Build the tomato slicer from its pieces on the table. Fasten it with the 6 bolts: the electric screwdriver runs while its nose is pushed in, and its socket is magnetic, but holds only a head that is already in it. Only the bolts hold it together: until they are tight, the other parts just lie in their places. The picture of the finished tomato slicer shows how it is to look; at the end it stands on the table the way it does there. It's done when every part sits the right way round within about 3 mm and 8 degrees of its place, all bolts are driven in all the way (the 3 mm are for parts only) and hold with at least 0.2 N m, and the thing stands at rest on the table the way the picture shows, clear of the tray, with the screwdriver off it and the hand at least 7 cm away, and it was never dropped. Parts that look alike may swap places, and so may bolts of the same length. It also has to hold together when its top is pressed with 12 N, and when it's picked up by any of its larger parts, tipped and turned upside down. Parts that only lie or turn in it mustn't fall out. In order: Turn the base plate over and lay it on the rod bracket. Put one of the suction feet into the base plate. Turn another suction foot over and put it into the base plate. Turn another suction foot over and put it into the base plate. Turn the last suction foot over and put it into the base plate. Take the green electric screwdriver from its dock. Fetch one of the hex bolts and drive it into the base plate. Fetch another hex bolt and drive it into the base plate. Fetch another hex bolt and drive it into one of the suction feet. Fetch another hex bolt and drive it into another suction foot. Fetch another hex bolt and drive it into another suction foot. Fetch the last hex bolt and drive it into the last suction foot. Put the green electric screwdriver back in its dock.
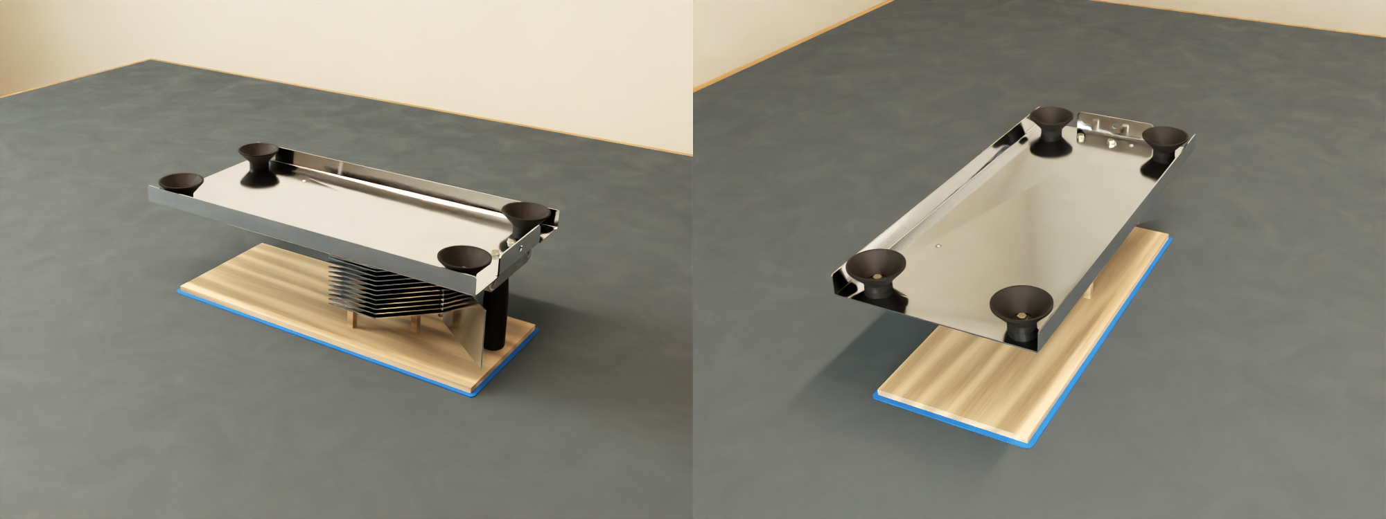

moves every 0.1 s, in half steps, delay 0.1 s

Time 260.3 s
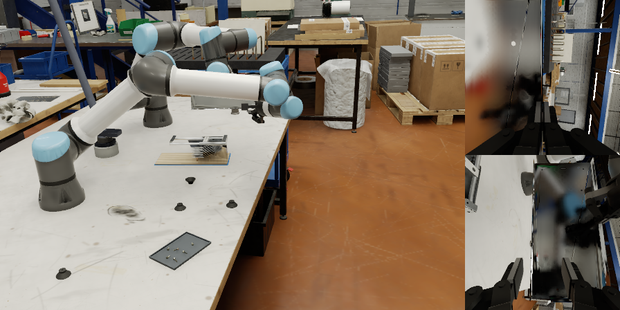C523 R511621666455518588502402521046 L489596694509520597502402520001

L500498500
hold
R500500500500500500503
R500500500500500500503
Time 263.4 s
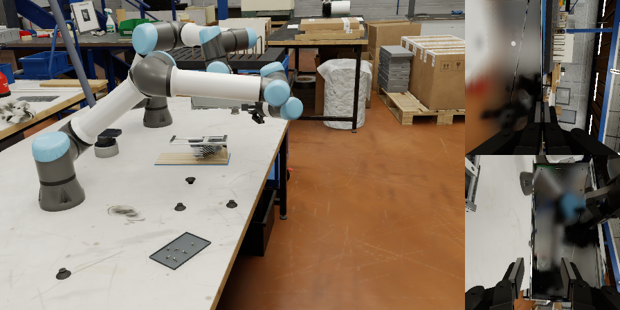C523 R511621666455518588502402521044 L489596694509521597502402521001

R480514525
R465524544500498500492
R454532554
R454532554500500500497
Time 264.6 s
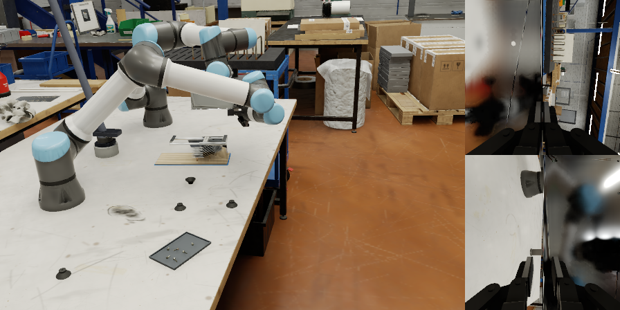C523 R497631686454517587501402520022 L489596694509521597502402521001

hold
hold
R500500500500500500478
hold
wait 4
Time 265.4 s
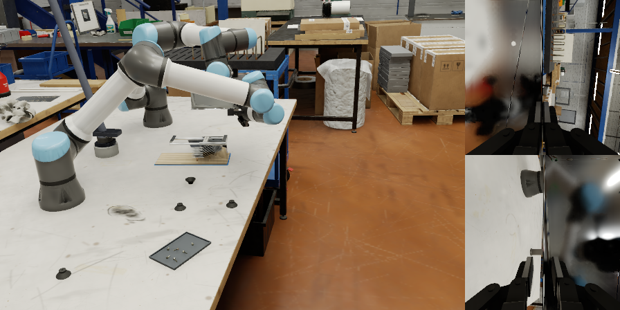C523 R497631686455517587501402520003 L489596694509521597502402521001

hold
hold
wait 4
R497502497496500501500 L498500499496500499500
R488506487488500502500 L490506501487500500500
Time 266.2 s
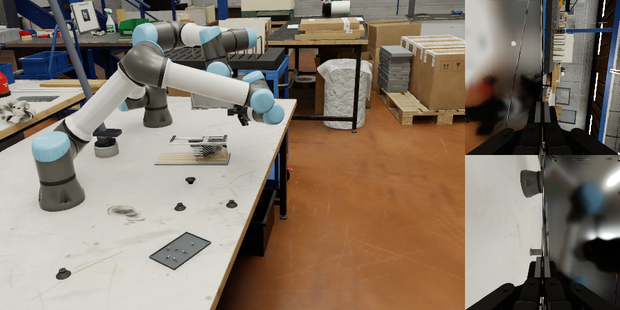C523 R497631686454517587502402520001 L489596694509522597502402522001

R478508477480500502500 L482512503482500501500
R475506474475502501500 L478514503477500501500
R475506472475500501500 L477514499475500501500
R474506470475500499500 L478514496473500500500
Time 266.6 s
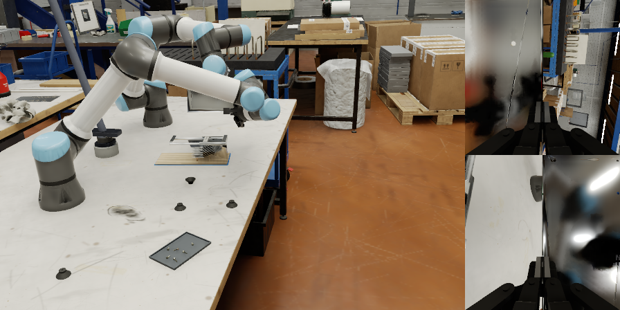C523 R492633681454530584504406535001 L485599695509536593504407536001

R474506470475500501500 L479514498473500502500
R475506472475500501500 L477514499475500501500
R475506474475500501500 L477514499475500501500
R475504474475500501500 L474516497475500501500
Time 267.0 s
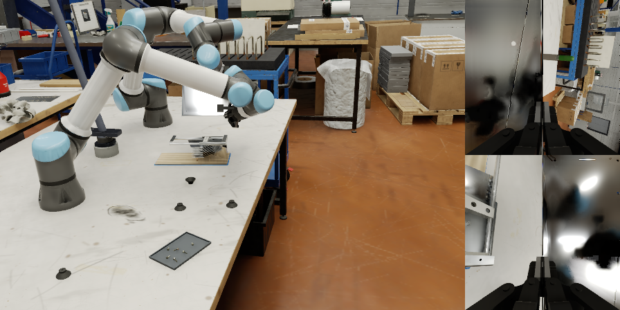C523 R486634674454543577505414551001 L480603694508553585505415552001

R475502474473500502500 L474516497475500501500
R478502475473500502500 L476516497475500501500
R478502475475500501500 L476516497475500501500
R476504476475500501500 L474520496475500501500
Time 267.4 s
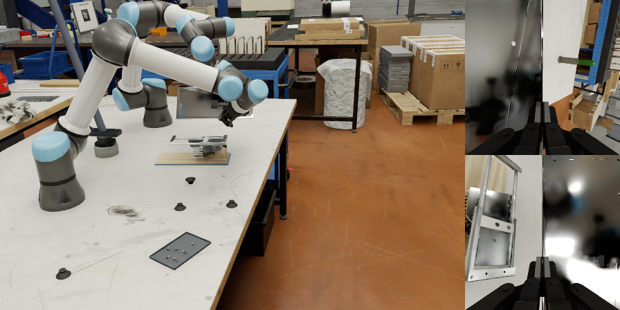C523 R481635669453556568506425565001 L475608693508567574506426567001

R474502477473500502500 L474520496476500503500
R475500478474500504500 L475520495474500504500
R477500478474500504500 L477520494474500504500
R475500478476500503500 L475522495476500503500
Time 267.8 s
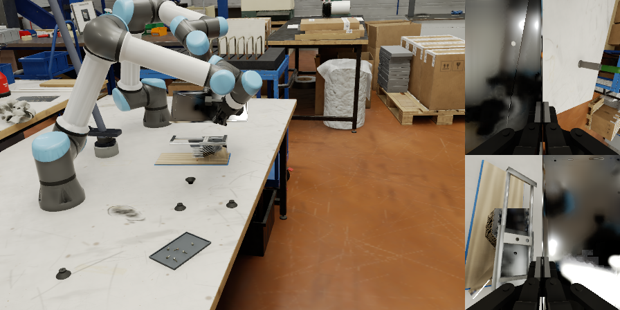C523 R476635664452567557507438578001 L470613693506579561507439579001

R473498479475500501500 L476522497475500501500
R475498478473500502500 L476522497473500502500
R477498480475500501500 L478522496476500503500
R478500482476500503500 L478524496476500503500
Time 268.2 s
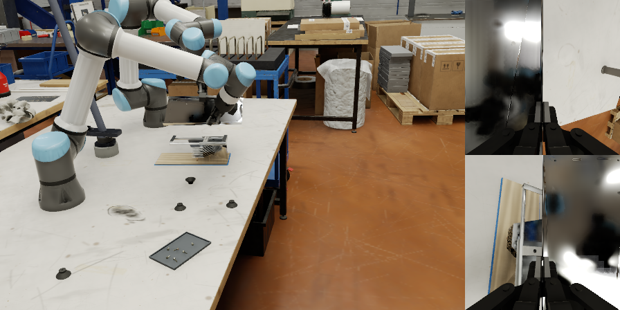C523 R470635659451575545508453588001 L465618692505589546509454588001

R476498482475500501500 L477524494476500503500
R476498482475500501500 L477524494476500503500
R476500482475500501500 L477526492476500503500
R476500482476498503500 L477526492476500503500
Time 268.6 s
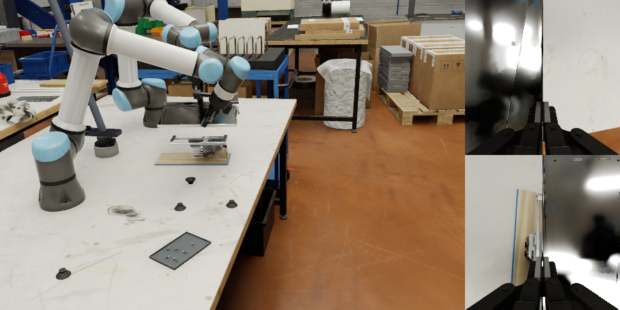C523 R465635656450580533509467594001 L460624691504595531509469594001

R476498484476498503500 L477524492476498503500
R476498484474500504500 L476526491476500503500
R476504484475500501500 L476530491475500501500
R477512486477500501500 L477538492477500501500
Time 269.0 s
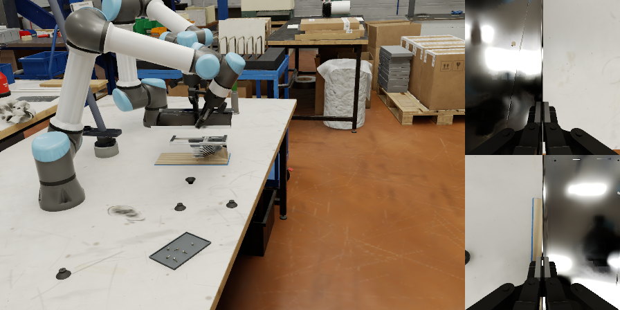C523 R460635652448584518510485598001 L455630688502599514510486599001

R479520487480500502500 L482544495480500502500
R486526490484498503500 L486542496486500502500
R491528492490498501500 L491538499492498502500
R496530493494498500500 L494534500494498502500
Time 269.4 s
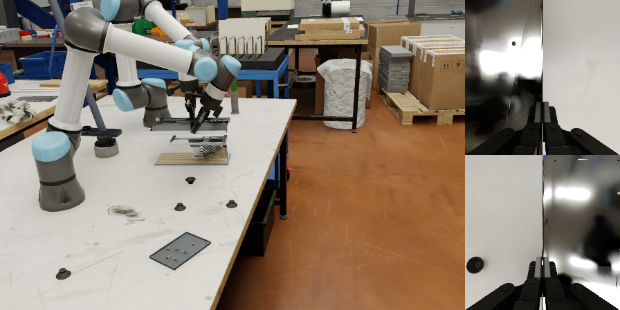C523 R456641650448585507510498600001 L451640687501600500510499599001

R498532494496500501500 L496532501
R499532496496500501500 L499532502
R499526496 L501526502
hold
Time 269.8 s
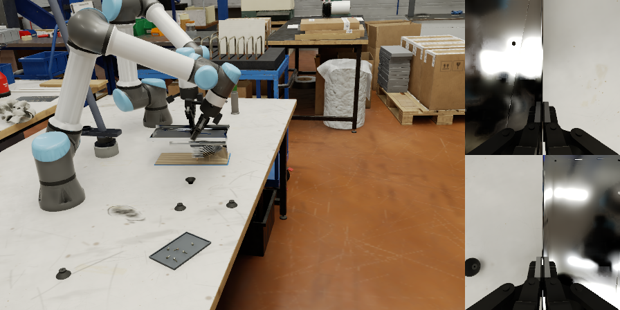C523 R456647650447585505509500600001 L451647686501600499510501599001

hold
R501500498 L501498504
hold
hold
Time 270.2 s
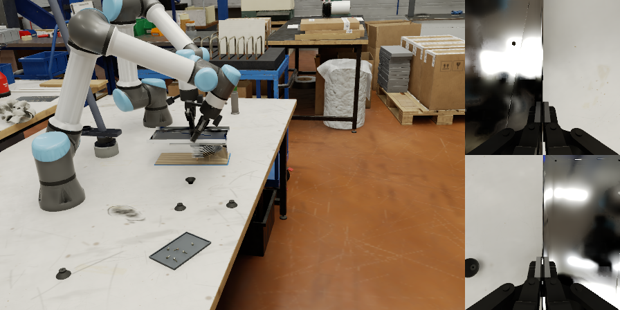C523 R456648650447585505509500600001 L451648686501600499510501599001

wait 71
R501500498 L501500504
R501504498 L501502502500498500500
R501506498498498499500 L501504502
R501506498 L501504502
R501504498 L501504502
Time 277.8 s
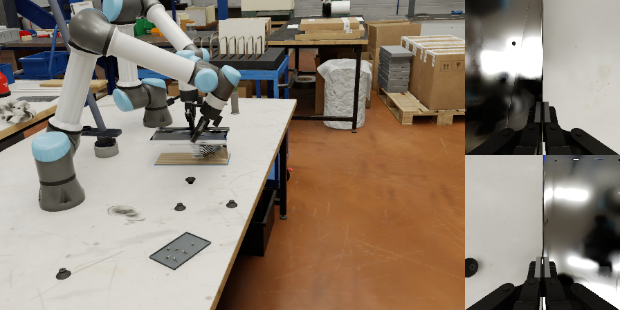C523 R456649650447585505509500600001 L451649686501600499510501600001

R501504498 L502504501
hold
R499502498 L501502502
R499504498 L501502502
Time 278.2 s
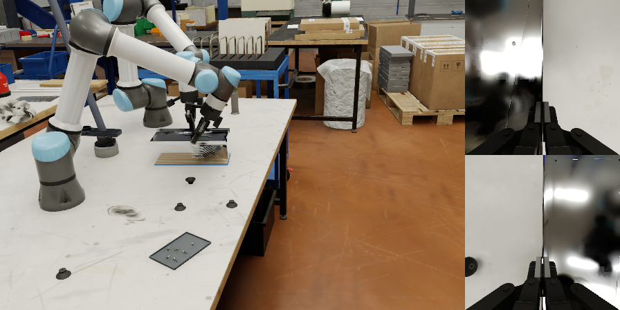C523 R456649650447585504509500600001 L451649686501600499510501600001

L501502502
R502502499 L502502501
R502502499 L501502502
hold
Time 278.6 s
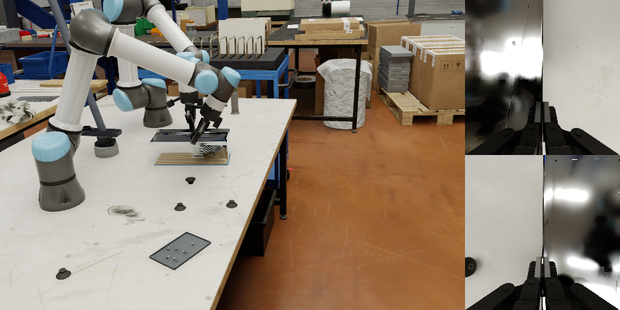C523 R456650650448585504509500600001 L451650686501600499510501600001

hold
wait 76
R502502499 L502500501
R502502501
hold
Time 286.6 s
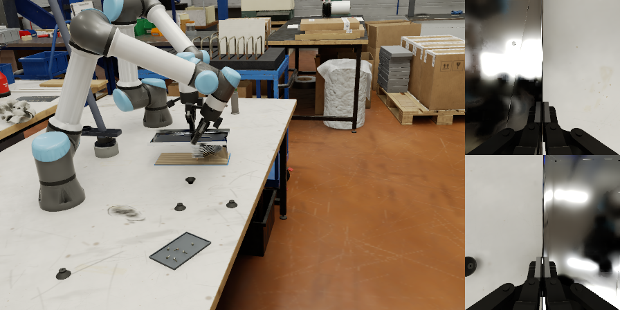C523 R456650650448585504508500600001 L451650686501600499509501600001

L501502502498500501500
hold
hold
hold
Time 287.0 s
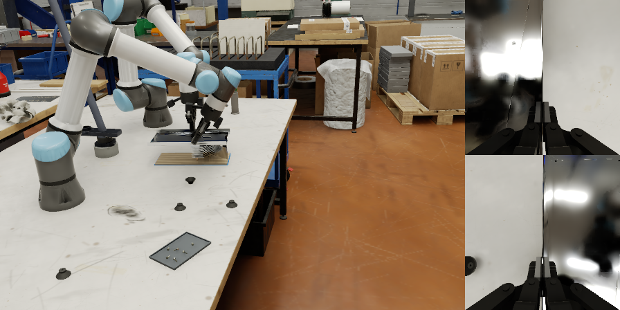C523 R456650650447585504508500600001 L451650687501600498509502600001

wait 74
R502502499 L501500502
L502500501
hold
hold
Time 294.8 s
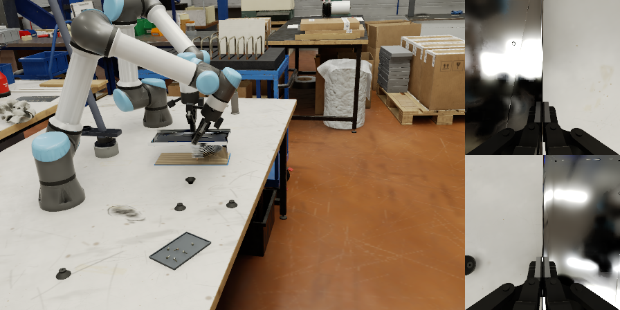C523 R456650650447585504509500600001 L452651687501600498510502600001

R502502499 L500500500
hold
hold
hold
hold
hold
hold
hold
L500500500
hold
hold
R500502500500500500500
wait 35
R500504500500500500514 L500502500500500500514
R500504500500500500512 L500502500500500500512
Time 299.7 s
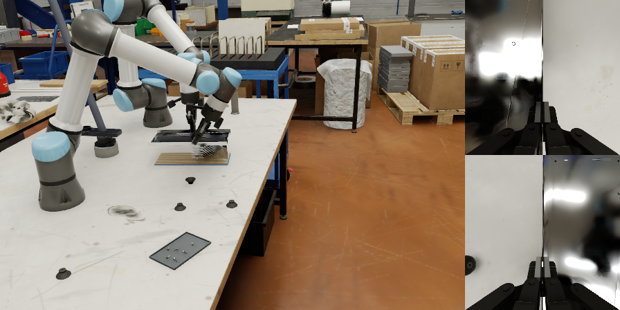C523 R457650650447585504509500600001 L452651687501600498509502600002

L500500500
R500502500
hold
hold
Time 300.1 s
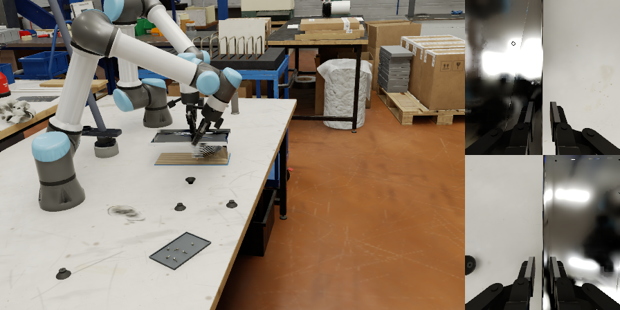C523 R457651650447585504509500600018 L452651687501600498509502600018

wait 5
R501494502 L501490502
R503472503 L501466504
R508448506500500500523 L504444513500500500506
R517426514 L513436542
R525416522500500500540 L523440568500500500507
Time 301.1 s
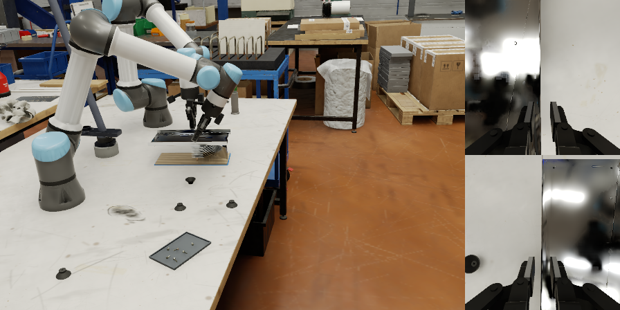C523 R457645651447585504509500600029 L452644688501600498509502600025

R529416527500502500529 L528456586
R529426527500502500522 L533468595502500501507
R524444524 L534472596
R516464518 L534472596502500499507
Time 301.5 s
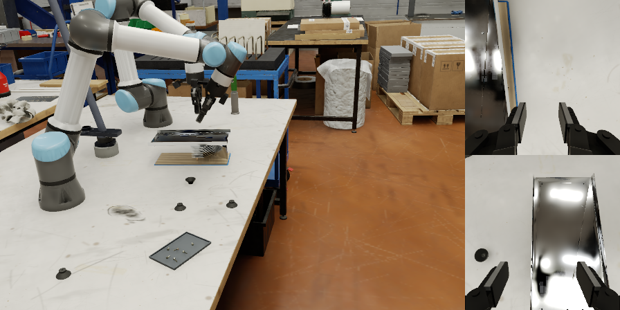C523 R464625656448586505510500600085 L459633708501600498510502600039

R507484508 L531472595
L529474587502498501503
L523480568
L516488545502500499500
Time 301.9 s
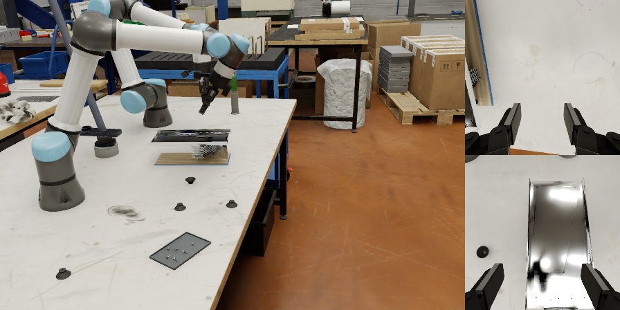C523 R465622658448585505510500600085 L465627727501600498509502600050

L508496520
L502500506
hold
hold
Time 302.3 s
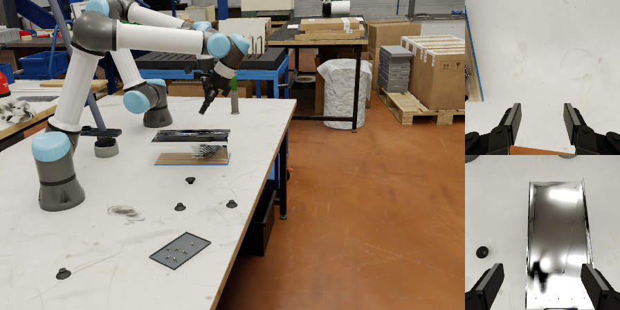C523 R465622658448585505510500600086 L467626731501600498509502600050

hold
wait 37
R499502496 L501500496
R489506478499500498500 L499494475
R476510455499500496500 L496488451500500500505
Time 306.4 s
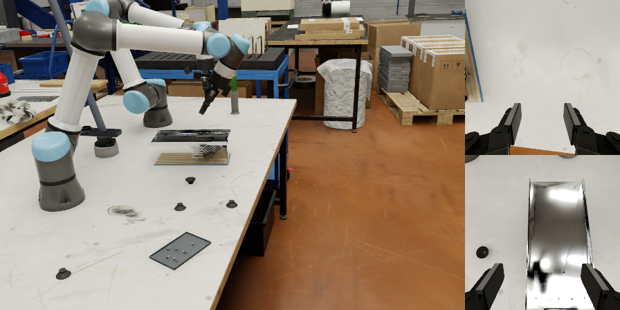C523 R465622658448585505510500600086 L467626731501600498509501600050

R465514433500500494500 L492482425
R457516419500500492494 L490482407
R454516412499500490500 L488488399
R455516407499500490495 L487498395
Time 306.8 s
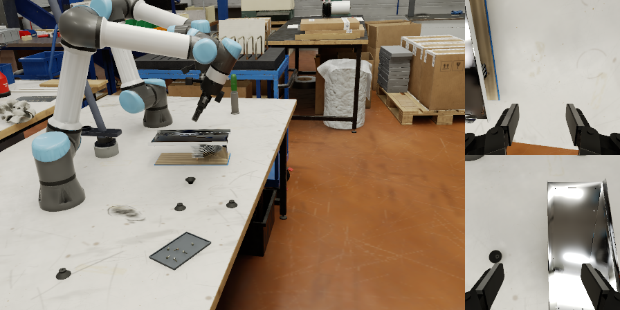C523 R457626642452587505510500600079 L465623713501600499509501600055

R458516408498500492500 L486506393
R459518412498500492500 L489510395
R458520410497498490500 L490514399498500501500
R457520408497498490496 L489520401
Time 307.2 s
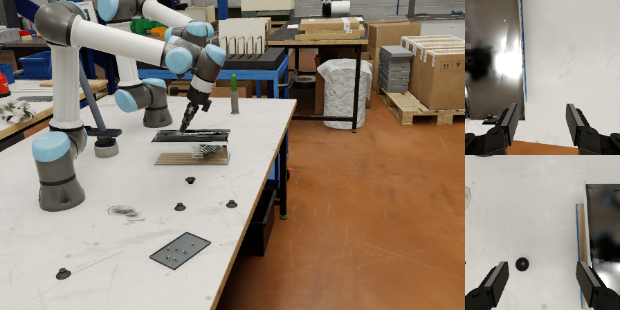C523 R449629625456590505510500599077 L462623693501600499509501600055

R457518408497500490500 L485524402498500501500
R457518406497500490497 L484526400498500501504
R457518407498500492500 L487526402
R455518407498500492500 L489530403498500501496
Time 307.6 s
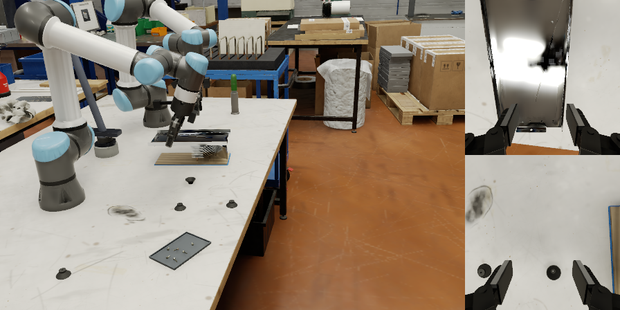C523 R438634602464593504510499600070 L459629669500600500509500600059

R455518407497500490500 L491534402
R456518409497498490496 L492538404
R456520409498498492500 L492542406
R457518408496500493497 L493544408
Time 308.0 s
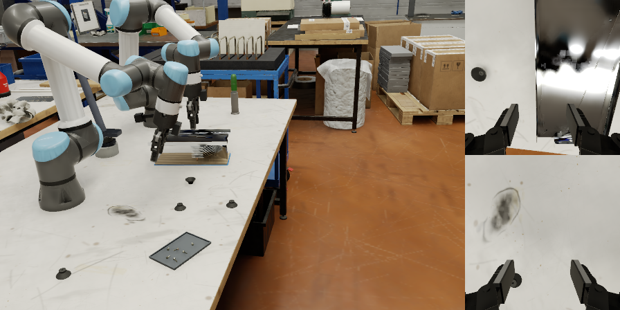C523 R428639582470595504510499600066 L456636648500600500509500600056

R457518406495500491500 L492552406
R456518409497500490500 L492556411
R456518409498500492500 L490562413500500500500
R456518409496498493496 L491564415
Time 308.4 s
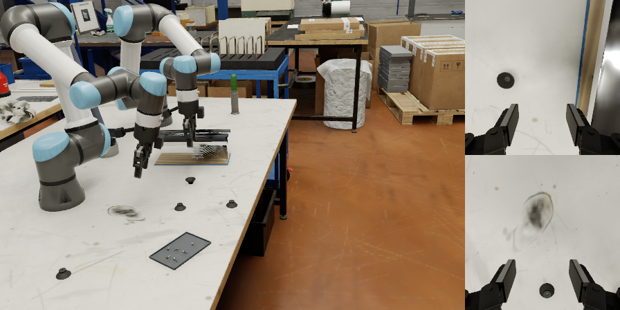C523 R418643562476597503510499599062 L454648628500600500509500600056

R456518409496498493500 L496564430
R455520407498500492497 L496560447
R457520406498500492500 L499552469
R457518406498500492500 L500540485
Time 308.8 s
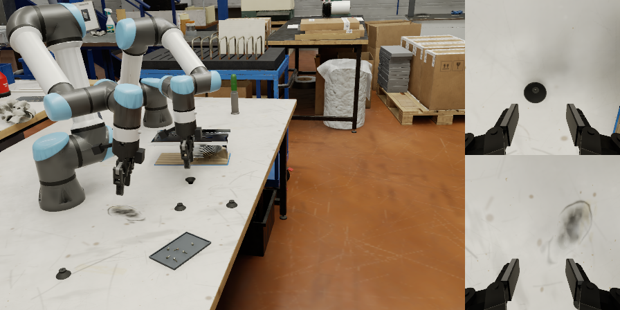C523 R408647542482598503510499600055 L453661614500600501509499600056

R457516408496500493500 L501522496
R458516410496500493496
R456518411498500492500
R455518407498500492497
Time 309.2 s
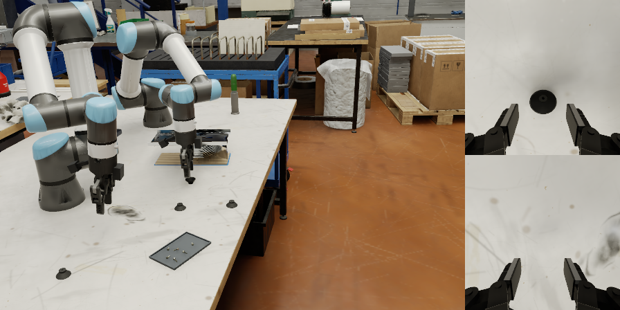C523 R400651525487599502510499599051 L452665613500600500509500600056

R456518405498500492500
R458518404495500491500
R459520406495500491500
R459522408498498492496
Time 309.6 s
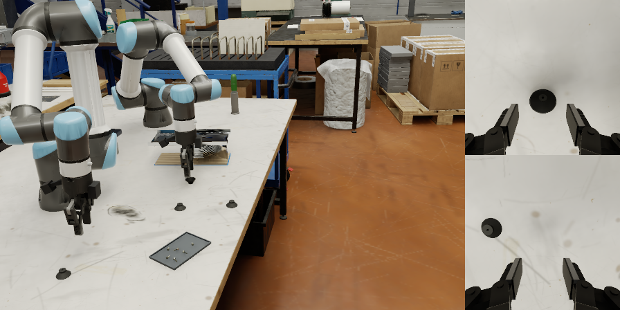C523 R389655503495600501510500599048 L453665613500600500509500600056

R462528417498500492500
R469532432498500494500
R481536458
R492536480498500499500
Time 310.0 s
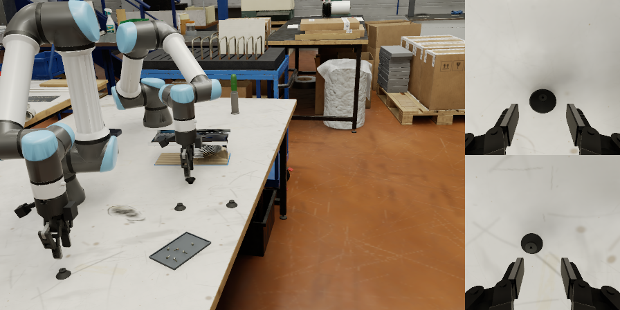C523 R382662487499600501510499600044 L453665613500600500509500600056

R500522492
R501508498
hold
hold
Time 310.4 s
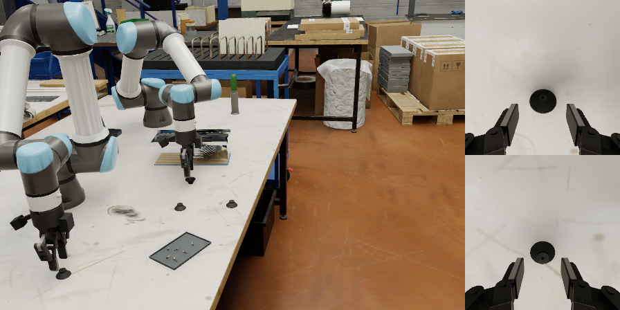C523 R381666485500600500510500600044 L453665613500600500509500600056

hold
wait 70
R500500500500500500480 L500502500500500500491
R504508499 L504512499
R506516500 L506524500
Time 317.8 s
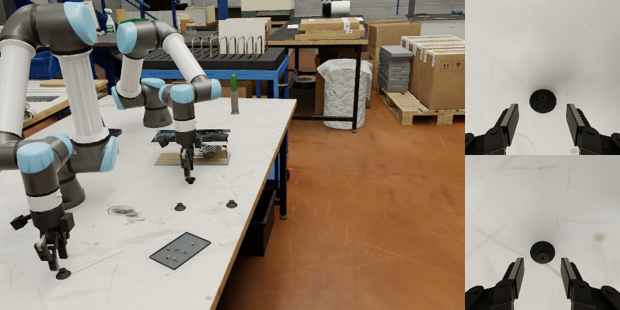C523 R381666485500600500510500600024 L453665613500600500509500600056

R504520501 L504528501
R502516499 L502522499
R500512500 L500516500
R500508500 L500510500
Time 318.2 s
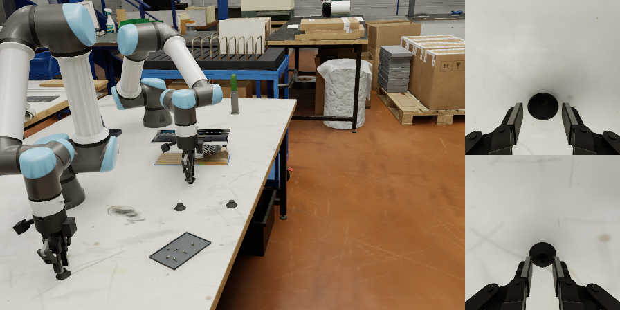C523 R382670485500600500510500600024 L454671613500600500509500600047

L500504500
hold
hold
hold
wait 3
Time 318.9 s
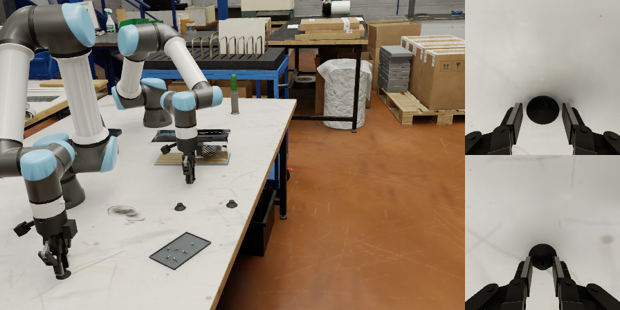C523 R382670485500600500510500600024 L454671613500600500509500600047

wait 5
R500500500500500500490 L500500500500500500486
hold
hold
hold
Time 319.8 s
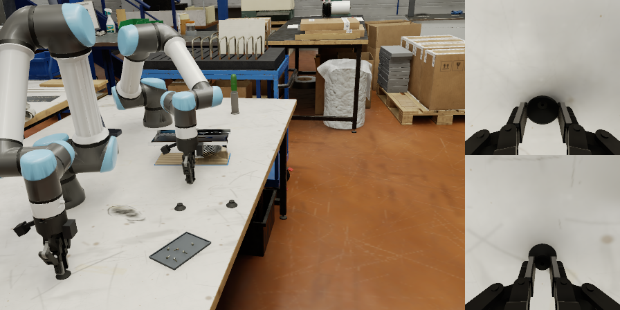C523 R382670485500600500510500600017 L454671613500600500509500600037

L500500500500500500495
R498502501500500500496
hold
hold
hold
R500502500
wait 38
R501500502 L500498500
R502482506 L499478502500502500500
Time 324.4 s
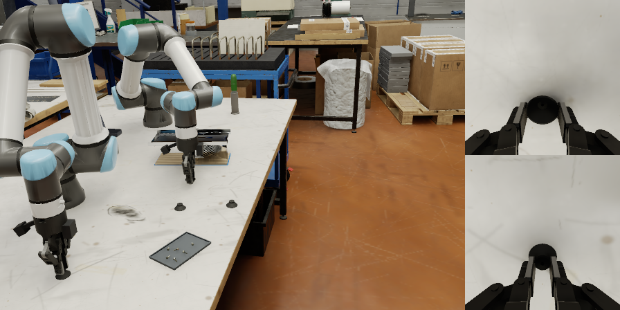C523 R382670485500600500510500600017 L453671613500600500509500600037

R506460513 L495452506500506500500
R517450535 L486432517500516500500
R527456563 L476424530500528500500
R533462582 L470424538500536500500
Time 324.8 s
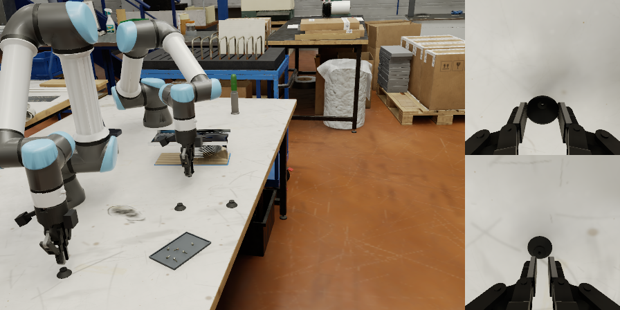C523 R385662491500600499510501600013 L451661616500600499518501598037

R487516471500500500500 L510532486500486500500
L526566467502470501500
L512548490
R501492496
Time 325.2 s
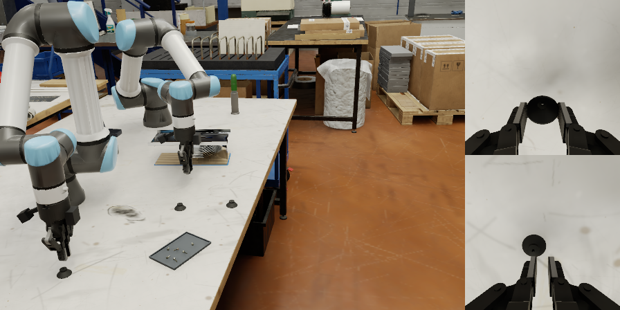C523 R384663490500600499509501600013 L452663615499600500515500599037

L499508502
L502504506500500500500
R500500500
L500502500
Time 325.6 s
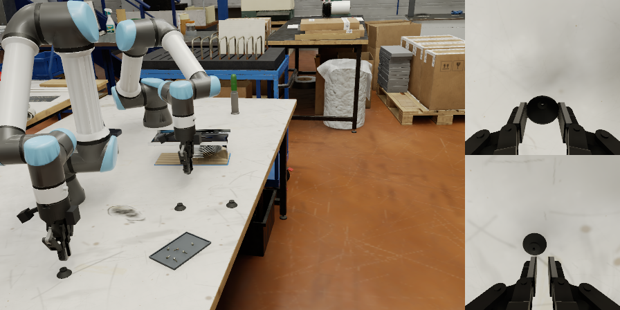C523 R384663490500600499510501600013 L452662615500600499516501599037

hold
hold
hold
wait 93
R500500500500500500518 L500498500
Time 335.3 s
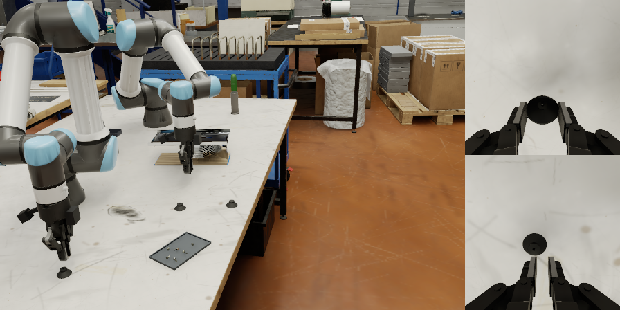C523 R384663489500600499510501600013 L452662615500600499516501599037

R496502493 L494484508500508500500
R492508486500500500523 L485466519500518500500
R489510485 L477448528500528500500
R490510486 L471438536500534500500
